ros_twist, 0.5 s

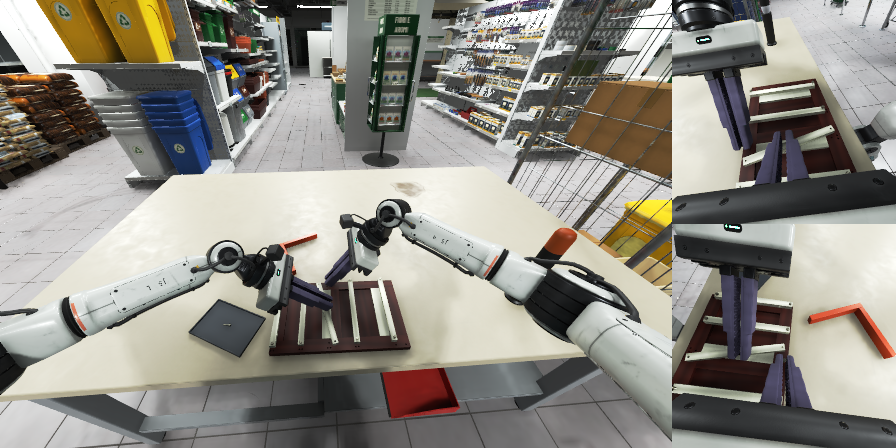R 549 -18 32, 1 55 -84, 100 -3 -1, 6. L 475 -4 38, -1 -75 -66, -100 1 0, 8. Base. Head -4 38. Camera 156 -6 530, 79 -5 -61, -7 -100 0

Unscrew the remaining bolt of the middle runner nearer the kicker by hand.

right_twist: {linear: {x: 0.005, y: 0.001, z: 0.000}, angular: {x: 0.00, y: 0.00, z: 0.66}}
right_gripper: {position: 0.000}
left_twist: {linear: {x: 0.000, y: 0.000, z: 0.000}, angular: {x: 0.00, y: 0.00, z: 0.00}}
left_gripper: {position: 0.009}
cmd_vel: {linear: {x: 0.000, y: 0.000}, angular: {z: 0.000}}
head: {pan: 0.00, tilt: 0.00}
